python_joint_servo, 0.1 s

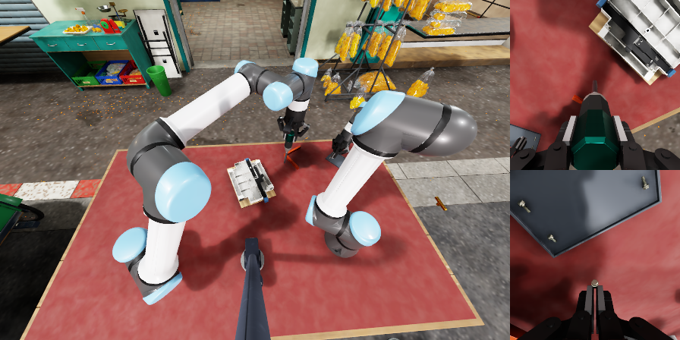R joints -32 15 111 101 83 -135, 506 -504 88, -28 32 -90, -95 -23 21, 2. L joints 47 33 52 83 89 17, 443 -195 317, -3 0 -100, 50 87 -2, 33. Camera -89 -5 852, 56 -4 -83, -6 -100 0
right.servo_j([-0.556, 0.258, 1.933, 1.770, 1.449, -2.356])
right.gripper.move(0.002)
left.servo_j([0.823, 0.569, 0.904, 1.442, 1.558, 0.301])
left.gripper.move(0.033)

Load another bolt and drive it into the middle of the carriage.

right.servo_j([-0.520, 0.268, 1.918, 1.729, 1.446, -2.169])
right.gripper.move(0.000)
left.servo_j([0.824, 0.567, 0.905, 1.444, 1.561, 0.302])
left.gripper.move(0.000)
